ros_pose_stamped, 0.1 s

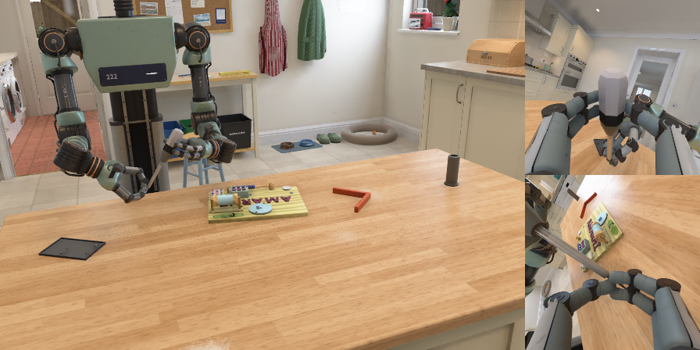R 500 -27 113, -1 82 -57, 65 -43 -63, 0, tips 0 -4 129, 12 4 130, -12 3 130. L 500 65 243, 53 -78 33, -84 -45 29, 27, tips 0 22 144, 12 -23 146, -12 -22 146. Base. Camera 1845 -94 617, -89 29 -34, 32 95 -4
right_pose: {position: {x: 0.5004, y: -0.0267, z: 0.1126}, orientation: {x: -0.831, y: -0.308, z: -0.157, w: 0.436}}
right_gripper: {position: 0.0000}
right_thumb: {thumb_x: 0.0000, thumb_y: -0.0043, thumb_z: 0.1291}
right_index: {index_x: 0.0115, index_y: 0.0044, index_z: 0.1305}
right_middle: {middle_x: -0.0115, middle_y: 0.0033, middle_z: 0.1301}
left_pose: {position: {x: 0.5002, y: 0.0652, z: 0.2433}, orientation: {x: 0.549, y: -0.189, z: 0.651, w: 0.488}}
left_gripper: {position: 0.0273}
left_thumb: {thumb_x: 0.0000, thumb_y: 0.0220, thumb_z: 0.1443}
left_index: {index_x: 0.0115, index_y: -0.0225, index_z: 0.1463}
left_middle: {middle_x: -0.0115, middle_y: -0.0224, middle_z: 0.1463}
base: {forward: 0.0000, left: 0.0000, turn_left: 0.000}

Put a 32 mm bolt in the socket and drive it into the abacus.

right_pose: {position: {x: 0.5006, y: -0.0255, z: 0.1144}, orientation: {x: -0.830, y: -0.309, z: -0.158, w: 0.437}}
right_thumb: {thumb_x: 0.0000, thumb_y: -0.0027, thumb_z: 0.1280}
right_index: {index_x: 0.0115, index_y: 0.0008, index_z: 0.1291}
right_middle: {middle_x: -0.0115, middle_y: 0.0009, middle_z: 0.1288}
left_pose: {position: {x: 0.5003, y: 0.0663, z: 0.2453}, orientation: {x: 0.550, y: -0.189, z: 0.650, w: 0.489}}
left_gripper: {position: 0.0125}
left_thumb: {thumb_x: 0.0000, thumb_y: -0.0090, thumb_z: 0.1293}
left_index: {index_x: 0.0115, index_y: 0.0023, index_z: 0.1367}
left_middle: {middle_x: -0.0115, middle_y: 0.0028, middle_z: 0.1361}
